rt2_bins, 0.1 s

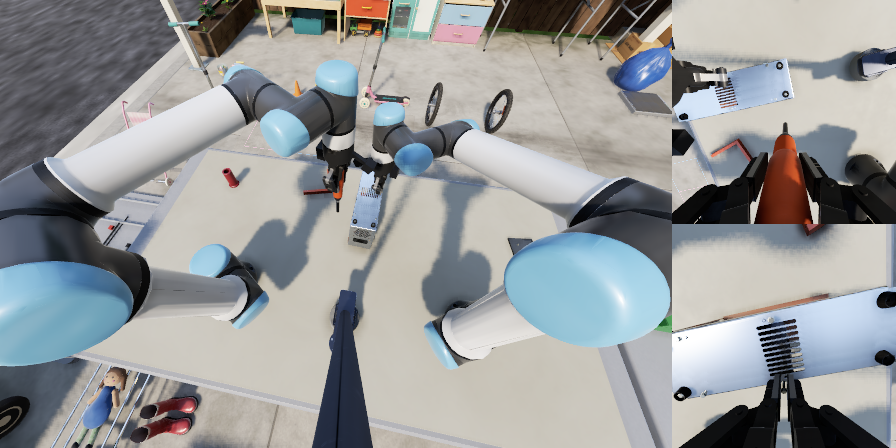R 427 -52 208, -3 -8 -100, 97 -26 -1, 6. L 316 78 346, 0 -2 -100, -97 26 -1, 42. Camera -95 12 846, 48 9 -87, 18 -98 0

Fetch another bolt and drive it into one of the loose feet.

0 128 128 128 128 128 128 254 128 128 128 128 128 128 158
